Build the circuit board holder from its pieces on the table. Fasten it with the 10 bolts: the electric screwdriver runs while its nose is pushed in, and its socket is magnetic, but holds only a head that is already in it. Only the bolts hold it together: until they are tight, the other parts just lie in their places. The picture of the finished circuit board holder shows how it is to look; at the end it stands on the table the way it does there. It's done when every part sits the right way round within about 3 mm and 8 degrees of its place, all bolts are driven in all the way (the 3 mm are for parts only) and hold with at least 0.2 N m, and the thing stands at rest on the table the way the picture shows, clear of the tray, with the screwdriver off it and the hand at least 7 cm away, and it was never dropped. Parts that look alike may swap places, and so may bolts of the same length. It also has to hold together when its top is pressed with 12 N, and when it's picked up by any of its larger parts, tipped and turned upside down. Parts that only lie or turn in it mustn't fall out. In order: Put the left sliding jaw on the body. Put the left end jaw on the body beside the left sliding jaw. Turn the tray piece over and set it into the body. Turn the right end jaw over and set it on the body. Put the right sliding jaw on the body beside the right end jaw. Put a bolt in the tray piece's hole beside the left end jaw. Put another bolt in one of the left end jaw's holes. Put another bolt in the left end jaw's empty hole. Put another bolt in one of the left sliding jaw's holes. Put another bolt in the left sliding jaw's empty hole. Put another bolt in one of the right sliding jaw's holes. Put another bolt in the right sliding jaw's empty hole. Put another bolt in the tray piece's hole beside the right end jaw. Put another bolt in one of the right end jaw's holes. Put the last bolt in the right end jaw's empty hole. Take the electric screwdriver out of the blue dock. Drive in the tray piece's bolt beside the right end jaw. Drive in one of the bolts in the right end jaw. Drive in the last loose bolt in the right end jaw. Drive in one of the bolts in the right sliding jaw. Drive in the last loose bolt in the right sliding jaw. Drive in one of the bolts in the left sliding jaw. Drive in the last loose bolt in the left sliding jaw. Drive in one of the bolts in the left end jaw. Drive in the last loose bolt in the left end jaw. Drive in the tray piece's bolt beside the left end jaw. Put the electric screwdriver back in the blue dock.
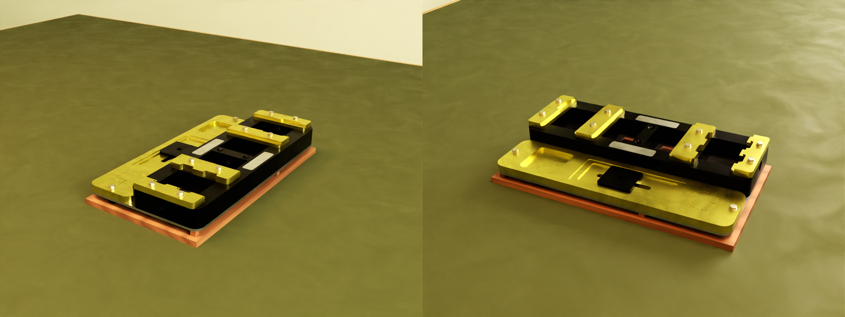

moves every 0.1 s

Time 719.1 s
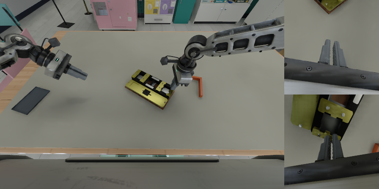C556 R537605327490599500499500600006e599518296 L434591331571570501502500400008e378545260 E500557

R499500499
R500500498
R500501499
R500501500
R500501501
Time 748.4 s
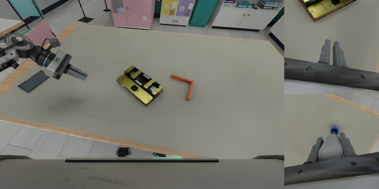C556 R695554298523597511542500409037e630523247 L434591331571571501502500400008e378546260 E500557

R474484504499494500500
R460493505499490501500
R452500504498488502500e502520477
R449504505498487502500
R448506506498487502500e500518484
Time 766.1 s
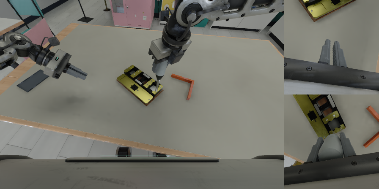C556 R516572326487597522586500551037e592504297 L434590331571571501502500400008e378545261 E500557

hold
hold
hold
hold
hold
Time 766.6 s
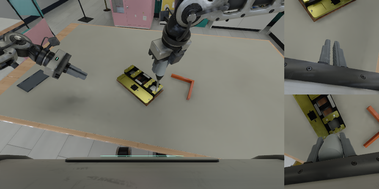C556 R516572326487597522586500551037e592504297 L434590331571571501502499400008e378545261 E500557

hold
hold
R501507500
hold
hold
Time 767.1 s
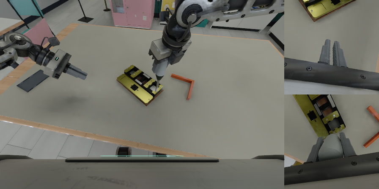C556 R516572326487597522586500551037e592504296 L434590331571571501502500400008e378545261 E500557

hold
hold
R500507500
hold
hold
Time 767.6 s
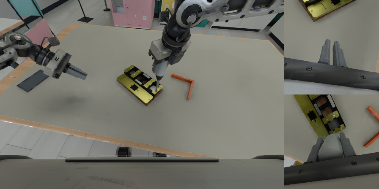C556 R516572326487597522586500551037e592504297 L434590331571571501502500400008e378545261 E500557

hold
hold
hold
hold
hold
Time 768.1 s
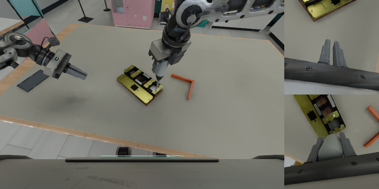C556 R516572326487597522586500551037e592504297 L434590331571571501502499400008e378545261 E500557

hold
hold
hold
hold
hold
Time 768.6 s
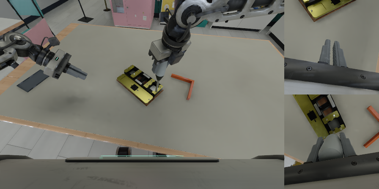C556 R516572326487597522586500551037e592504297 L434590331571571501502499400008e378545261 E500557

hold
hold
hold
hold
R500502500
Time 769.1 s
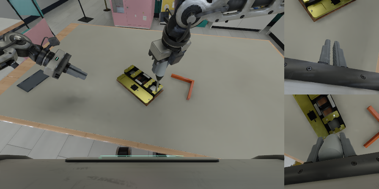C556 R516572326487597522586500551037e592504297 L434590331571571501502499400008e378545261 E500557

R500495499
R502489502
R506486506
R509485509
R508493509
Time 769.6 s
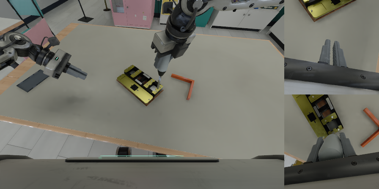C556 R518567328486597522586501551037e594503295 L434590331571571501502499400008e378545260 E500557

R506498507
R503500504
hold
hold
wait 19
R501500501
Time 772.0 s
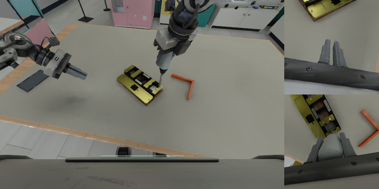C556 R520567330487597522586501551037e594504294 L434590331571571501502499400008e378545260 E500557

R505503504
R507506505
R505507503
R501506501e499499500
R500505500
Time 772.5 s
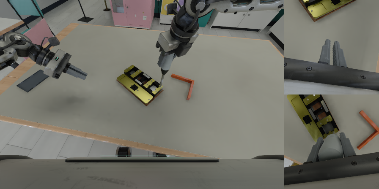C556 R522570332486597522586501551037e596505294 L434590331571571501502499400008e378545260 E500557

R500507501
R501509501
R501508500
R500506500
hold
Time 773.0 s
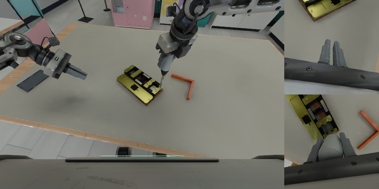C556 R522571332487597522586501551037e595505295 L434590331571571501502500400008e378545261 E500557

hold
hold
hold
hold
hold
